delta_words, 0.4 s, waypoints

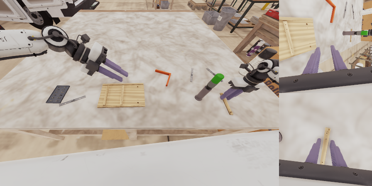R 575 529 327, 0 100 0, 100 0 -9, 30. L -82 330 325, 71 70 7, 70 -71 7, 34. Base. Camera 550, 0 82 57, 100 0 0

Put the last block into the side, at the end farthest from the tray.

R down 7 tipaway 0 L right 0 B500500500
